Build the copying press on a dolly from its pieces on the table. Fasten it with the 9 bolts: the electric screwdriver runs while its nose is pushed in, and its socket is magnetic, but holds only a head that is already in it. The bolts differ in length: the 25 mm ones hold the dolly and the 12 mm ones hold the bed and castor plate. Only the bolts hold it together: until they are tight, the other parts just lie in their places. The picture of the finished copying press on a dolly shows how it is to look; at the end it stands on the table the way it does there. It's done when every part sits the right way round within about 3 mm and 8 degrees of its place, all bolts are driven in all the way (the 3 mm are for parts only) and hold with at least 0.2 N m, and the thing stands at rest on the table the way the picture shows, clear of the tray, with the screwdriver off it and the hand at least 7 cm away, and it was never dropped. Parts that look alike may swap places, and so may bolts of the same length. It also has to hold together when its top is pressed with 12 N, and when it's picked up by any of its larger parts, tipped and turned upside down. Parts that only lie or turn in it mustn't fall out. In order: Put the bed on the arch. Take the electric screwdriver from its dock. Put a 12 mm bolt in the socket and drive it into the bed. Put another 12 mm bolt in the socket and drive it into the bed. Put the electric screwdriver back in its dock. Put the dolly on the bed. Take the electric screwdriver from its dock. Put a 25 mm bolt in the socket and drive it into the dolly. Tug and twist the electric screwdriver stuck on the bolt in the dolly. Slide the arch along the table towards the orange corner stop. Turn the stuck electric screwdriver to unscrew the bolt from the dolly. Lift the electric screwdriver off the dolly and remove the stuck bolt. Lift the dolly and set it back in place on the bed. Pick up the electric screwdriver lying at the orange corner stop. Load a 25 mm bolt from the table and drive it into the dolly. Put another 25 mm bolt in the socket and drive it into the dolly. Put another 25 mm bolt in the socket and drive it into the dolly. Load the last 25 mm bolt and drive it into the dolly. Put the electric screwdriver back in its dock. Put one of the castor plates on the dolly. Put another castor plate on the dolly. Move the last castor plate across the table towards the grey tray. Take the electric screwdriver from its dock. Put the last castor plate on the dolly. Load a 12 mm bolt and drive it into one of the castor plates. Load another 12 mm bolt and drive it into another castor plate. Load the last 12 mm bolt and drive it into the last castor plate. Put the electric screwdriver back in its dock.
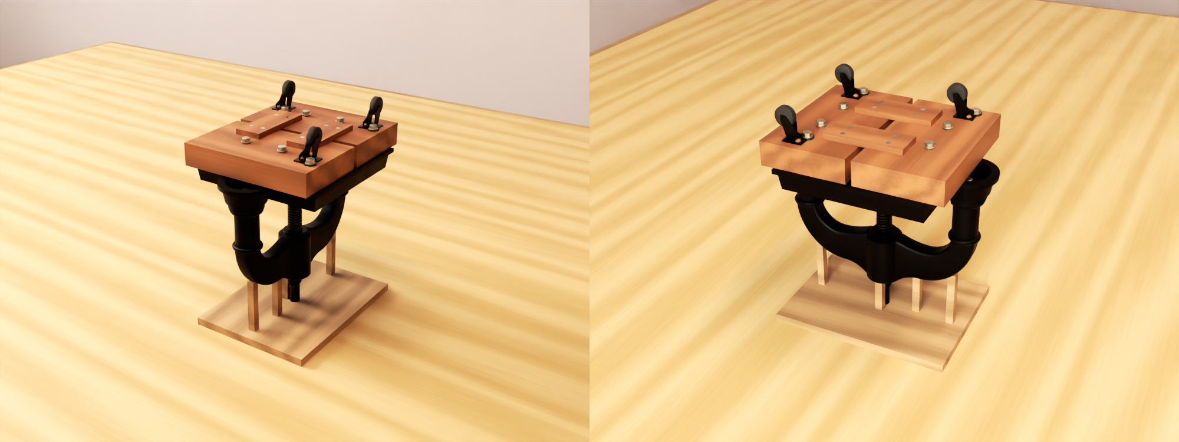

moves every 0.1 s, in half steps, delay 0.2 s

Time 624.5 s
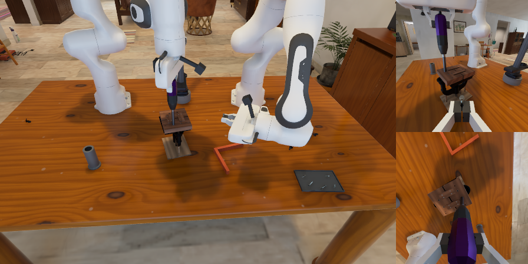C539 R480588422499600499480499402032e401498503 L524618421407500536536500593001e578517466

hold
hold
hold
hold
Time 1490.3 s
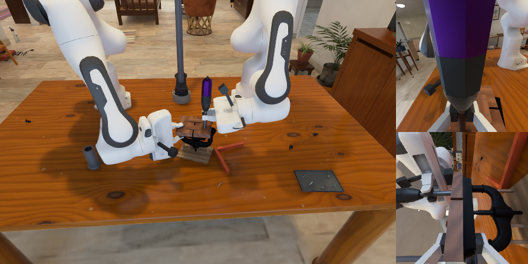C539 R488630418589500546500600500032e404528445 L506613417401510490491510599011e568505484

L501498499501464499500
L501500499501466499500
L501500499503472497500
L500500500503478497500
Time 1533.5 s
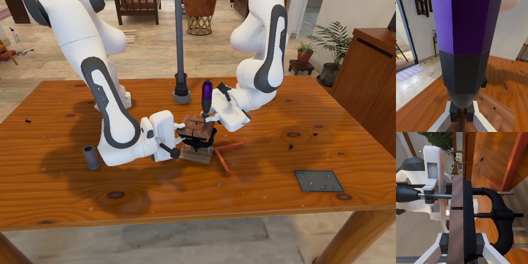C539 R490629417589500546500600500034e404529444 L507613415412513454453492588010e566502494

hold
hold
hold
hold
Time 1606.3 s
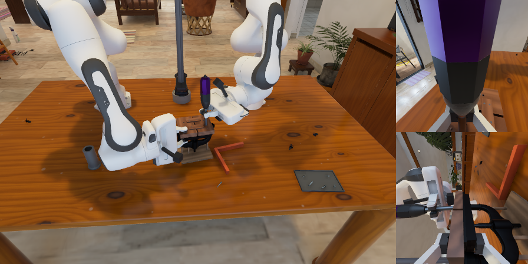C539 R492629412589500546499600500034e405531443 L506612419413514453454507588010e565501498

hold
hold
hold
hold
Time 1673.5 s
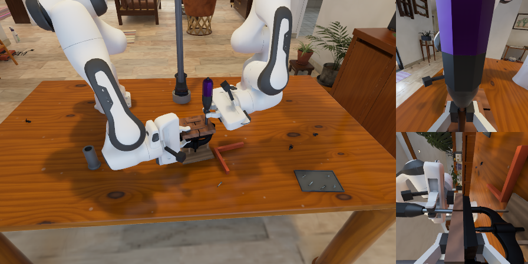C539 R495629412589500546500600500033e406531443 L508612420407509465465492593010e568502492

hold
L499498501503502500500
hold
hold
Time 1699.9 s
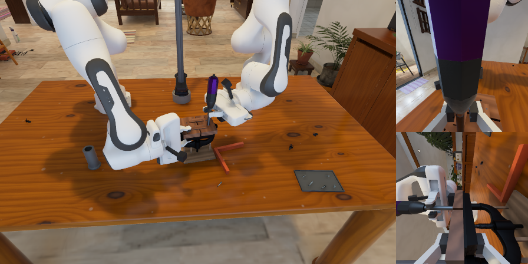C539 R495629413589500546500600500034e406531443 L509611420412500453453502588026e568502492

hold
L500500500500506500500
L500498500499516499500
L501498501499526499500
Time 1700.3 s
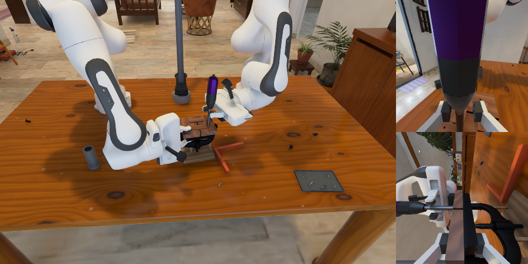C539 R495629413589500546500600500034e406531443 L510611421412500453453502588030e568502493

L500498503496540499500
L500502503496550499500
L501502504496554499500
L501500504497554497500
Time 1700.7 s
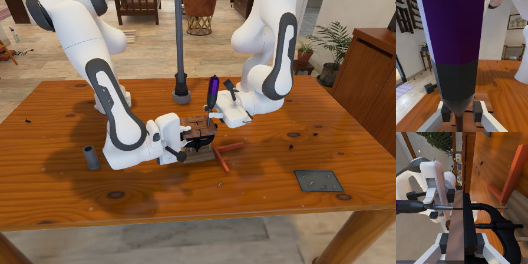C539 R495629413589500546500600500034e406531443 L510611421403500475475504597030e571504488

L501500504497554497500
L501500504494554497500
L500502506494554497500
L500502506496554499500
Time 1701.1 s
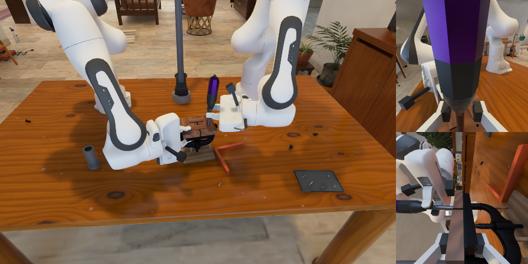C539 R495629413589500546500600500034e406531443 L510611422401502515515507599030e575508479

L501502504497554497500
L501500504496554496500
L501500504494554497500
L503502503496554499500
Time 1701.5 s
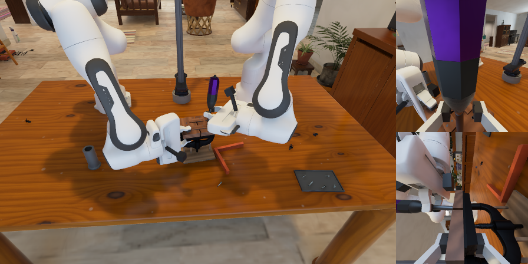C539 R495629413589500546500600500034e406531443 L511611423418506556557509582030e575517467

L503502503497552497500
L501500504497548497500
L503498503497540497500
L501500501499528499500
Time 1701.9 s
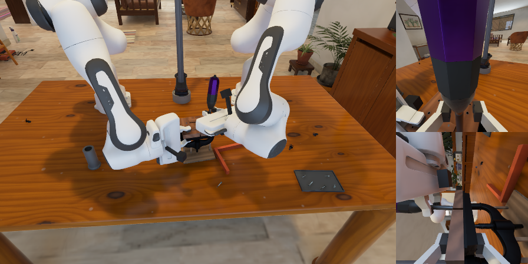C539 R495629413589500546500600500034e406531443 L512612424445510583583509555030e572525459

hold
L499500501500504500470
hold
hold
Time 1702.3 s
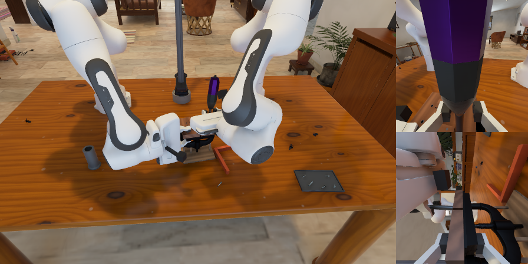C539 R495629413589500546500600500034e406531443 L512612424456511589590509544030e570527456

hold
hold
hold
L503502503501498499500
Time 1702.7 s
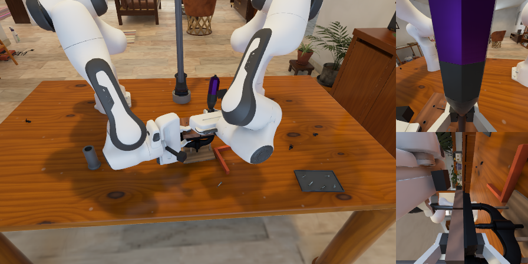C539 R495629413589500546500600500034e406531443 L511611424455511589589510544011e570527456

L501502501501490499500
L501502501503480497500
L500502500501472499500
L499502501501468499500
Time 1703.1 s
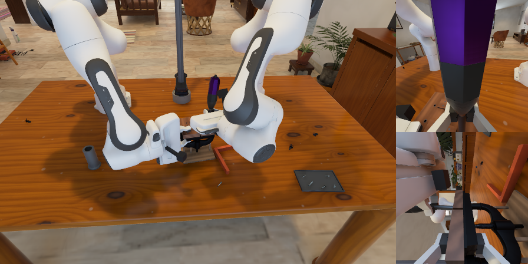C539 R495629413589500546500600500034e406531443 L511611424449511585586510550011e571525458

L499502501503464497500
L500502500501466499500
L500502500501466499500
L500502500501464499500
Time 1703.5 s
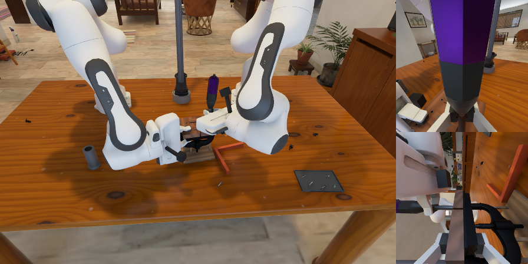C539 R495629413589500546500600500034e406531442 L510611423432511572573510568011e573521462

L500502500501460499500
L500502500503462500500
L500502500501464499500
L500502500503466497500
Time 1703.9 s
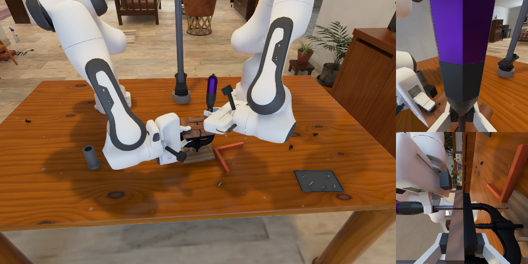C539 R495629413589501546500600500034e406531443 L510611423413510548549510587011e575513471

L499502499501464499500
L500502500501464499500
L500502500501464499500
L499502499503464500500
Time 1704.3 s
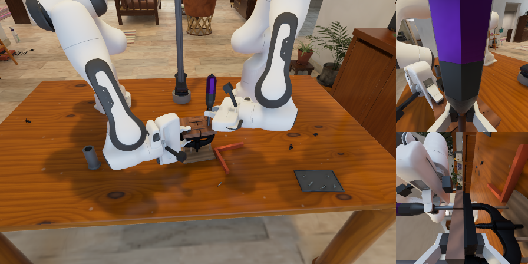C539 R495629413589500546500600500033e406531442 L509611422404510527528510595011e574510476

L499502499503464500500
L499502499501466499500
L499502499501462499500
L499502499501462499500
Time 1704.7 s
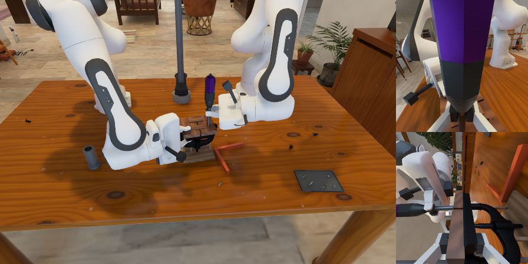C539 R495629413589501546500600500034e406531443 L509611422401510502503509600011e572506484

L500502500501466499500
L499502499504468499500
L501502499503466500500
L500502500501468499500
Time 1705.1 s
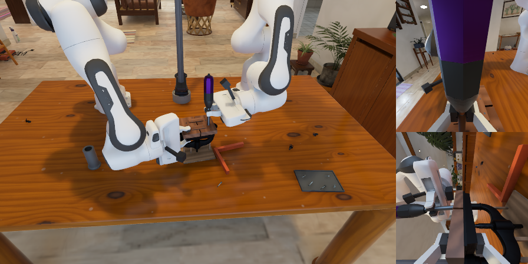C539 R495629412589500546500600500034e406531442 L509611421405510471472509596011e569502493

L501502501501474499500
L501502501501482499500
L503502503501492501500
hold
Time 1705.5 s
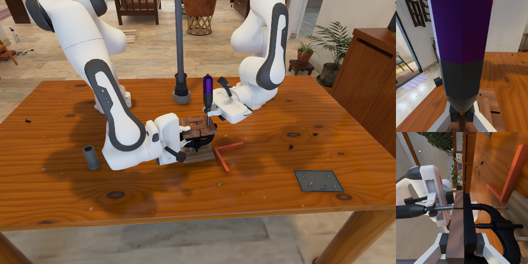C539 R495629412589500547500600500034e406531442 L509611420412511454455510589011e566500498

L501504501
hold
hold
hold
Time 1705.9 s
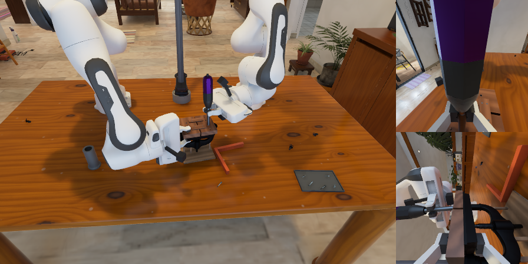C539 R495629412589501546500600500033e406531443 L509611420412510453454509588011e566500499

hold
hold
hold
hold
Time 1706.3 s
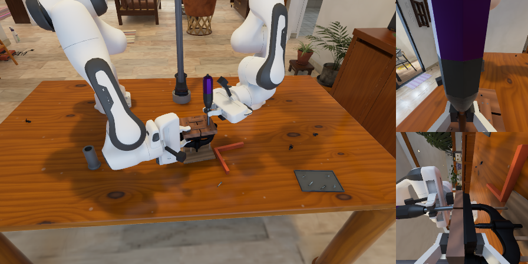C539 R495629412589500546500600500033e406531443 L509611420413510452453509588011e566500499

hold
hold
hold
hold
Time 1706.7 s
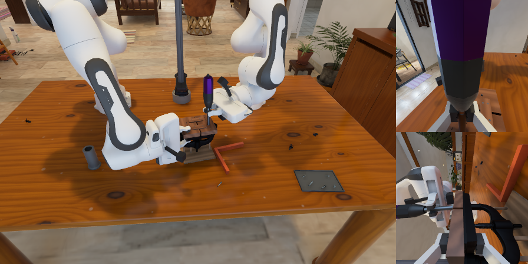C539 R495629413588500547500600500034e406531443 L509611420413510452453509588011e566500498

hold
hold
hold
hold
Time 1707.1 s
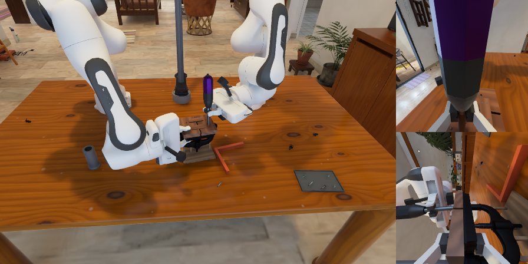C539 R495629412589501546499600500033e406531443 L509611420412510453454509588011e566500498

hold
hold
hold
hold
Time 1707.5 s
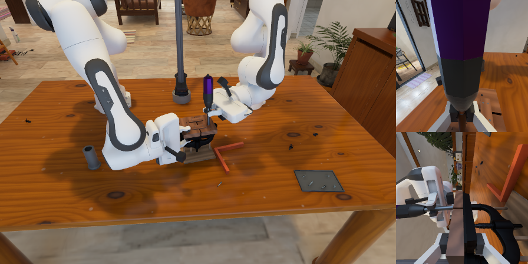C539 R495629413589500546500600500034e406531443 L509612420413511453453509588011e566500499

hold
hold
L500500500
hold
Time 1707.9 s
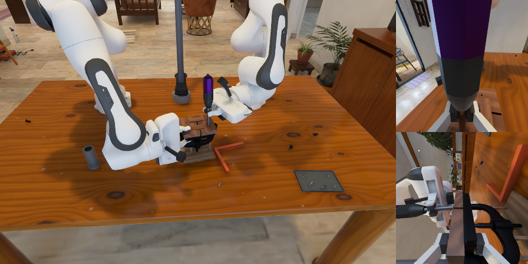C539 R495629413588501547500600500034e406531443 L509612420413510452453509588011e566500499

hold
hold
hold
hold
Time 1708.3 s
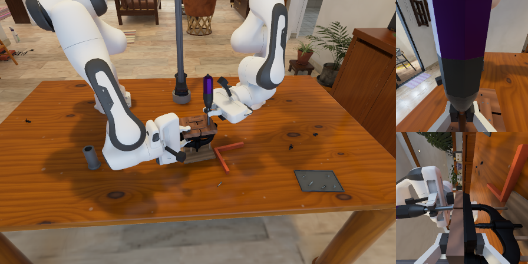C539 R495629413589500546500600500033e406531443 L509612421412511453454509588011e566500499

hold
hold
hold
hold
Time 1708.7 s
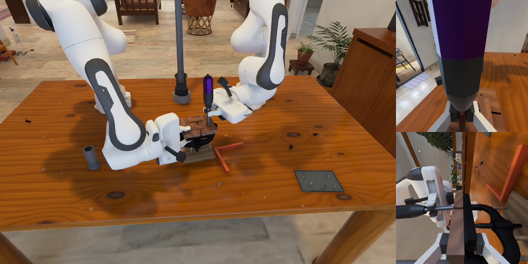C539 R495629413589500546500600500033e406531442 L509612420412511453454509588011e566500499

hold
hold
hold
hold
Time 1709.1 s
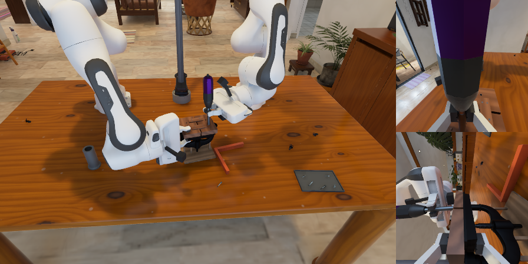C539 R495629413589500546500600500033e406531443 L509612421412511453454509588011e566500498

hold
hold
hold
hold
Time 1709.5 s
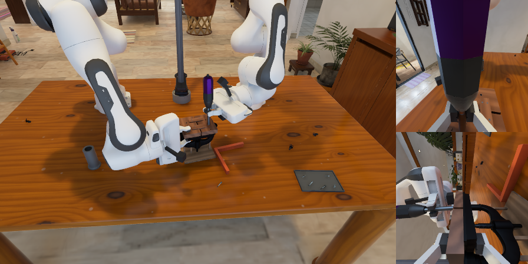C539 R495629413589500547500600500033e406531442 L509612420413511453453509588011e566500499

hold
hold
hold
hold
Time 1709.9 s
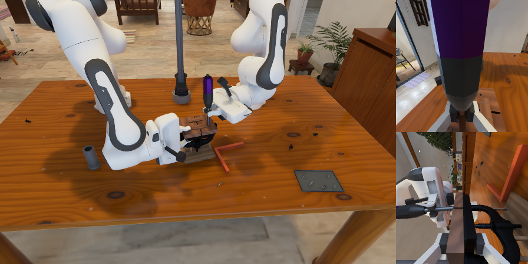C539 R495629413589500546500600500033e406531442 L509612421412511453454508588011e566500499

hold
L501500499499498499519
hold
hold
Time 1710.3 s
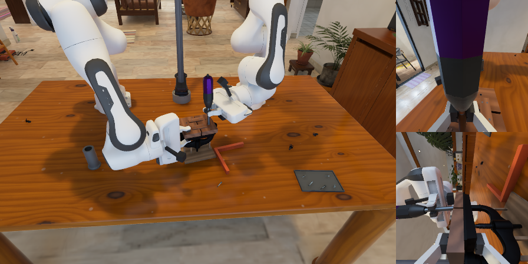C539 R495629413589500547500600500034e406531442 L509612421413511452453509588011e566500499

hold
hold
hold
L500500500500502500500
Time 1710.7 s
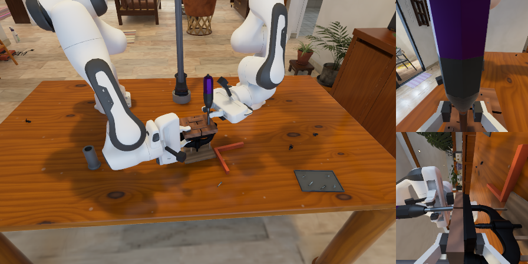C539 R495629413589500546500600500034e406531442 L509612420413511452453509588030e566500499

L499498501501510501500
L499498501503522500500
L499500501501536499500
L500500503501548499500
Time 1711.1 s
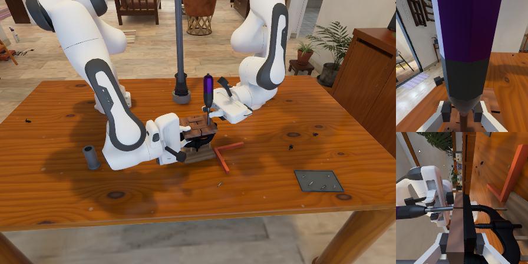C539 R495629413589500546500600500034e406531442 L509611421410511457458508590030e566500498

L501500504504552499500
L499500504504554499500
L499500504504554499500
L501502504504554499500
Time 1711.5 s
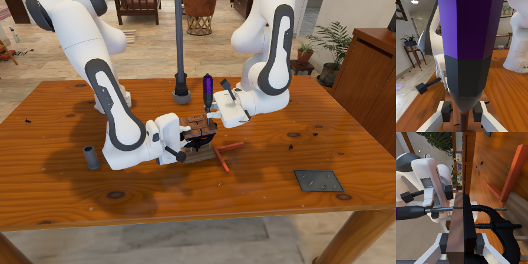C539 R495629413589500546500600500034e406531442 L509611422401513490491506599030e570503491

L501502504503554497500
L500500506503554497500
L499498504504554499500
L501500504504554499500
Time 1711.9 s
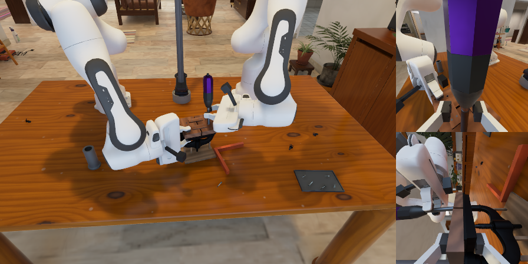C539 R495629413589500546500600500034e406531442 L509612423407515534535503594030e573510477

L501502504501554499500
L500500503501554499500
L500500503504554499500
L503500503504554499500
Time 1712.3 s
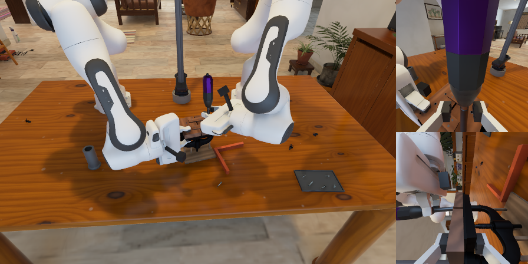C539 R495629413589500546500600500034e406531442 L509612423425515565565501576030e573516468

L500500503503544497500
L499500501501532499500
L499500501501518501500
L499500501501506501470
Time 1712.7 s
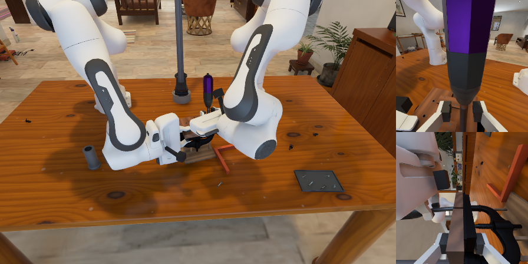C539 R495629413589500546500600500034e406531442 L510612424454515588589497546030e570526457

hold
L497500500500500500500
L499500499
hold
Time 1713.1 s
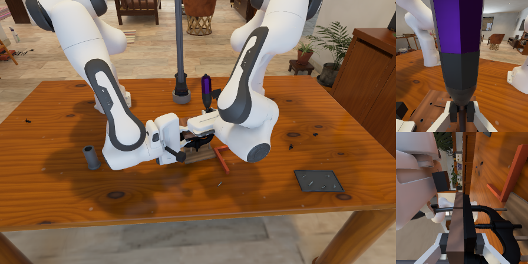C539 R495629412589500546500600500034e406531442 L510612424457514589590497544011e569527457

L496500501500494503500
L494500500500486503500
L494498500501476501500
L493498501500468503500
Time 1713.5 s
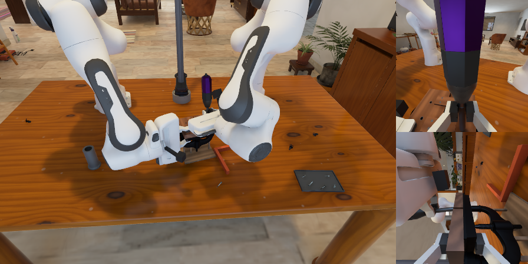C539 R495629412589500546500600500034e406531442 L510612423453515587588497548011e570526458

L494500497500464503500
L491500497500464503500
L493498499499464501500
L491498497499462501500
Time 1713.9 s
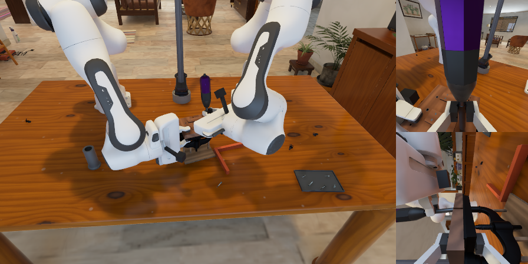C539 R495629412589501546500600500034e406531443 L510612423433514573573497568011e573520463

L491498497500462503500
L493498496499464501500
L493498496499464501500
L491498494497464503500
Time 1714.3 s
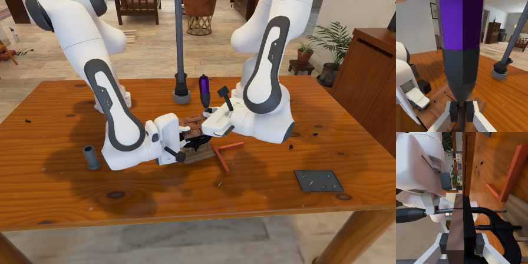C539 R495629412589500546500600500034e406531442 L509612423418514555555497583011e574515469

L494498494499464501500
L494498494499462501500
L494498494499462501500
L493498493499464501500
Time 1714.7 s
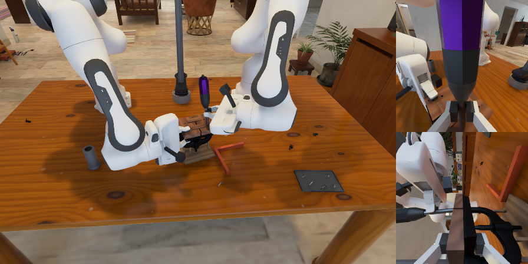C539 R494629412589500546500600500034e406531442 L509612422406514532532496595011e573510476

L494500492499464501500
L494500492497464503500
L494500492497462503500
L494498492497462500500
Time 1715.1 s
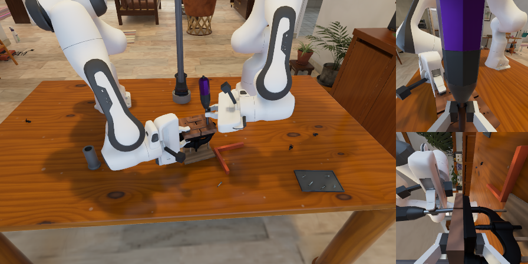C539 R495629412589500546500600500034e406531442 L509612422401514506505496600011e572505484

L496498493499464499500
L496498493499464501500
L499498493499464501500
L499498493500464500500
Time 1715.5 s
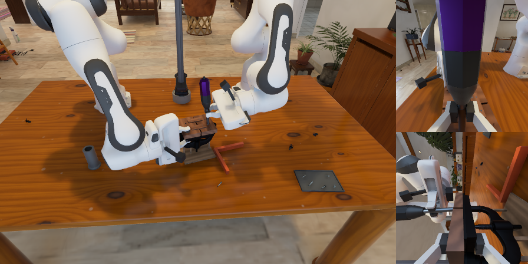C539 R495629412589500546500600500034e406531442 L509612421403514479478497598011e569502491

L499498493500470500500
L497498494499478501500
L497498497499488501500
hold
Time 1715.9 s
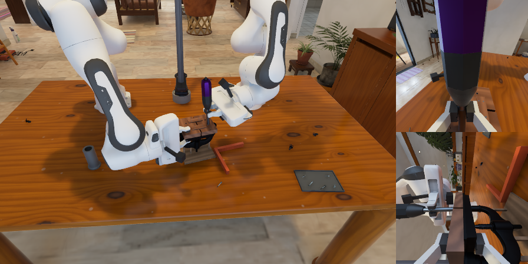C539 R495629412589500546500600500034e406531442 L509612420411515457456497590011e566500498

hold
hold
hold
hold
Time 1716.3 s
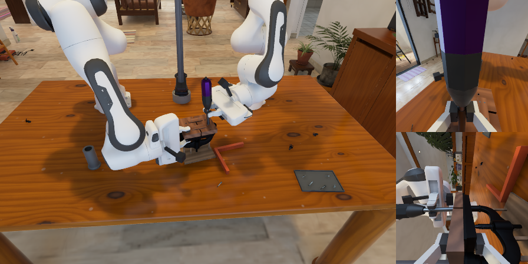C539 R495629412589500546500600500034e406531442 L509612420412515454453497588011e566500500

hold
hold
hold
hold
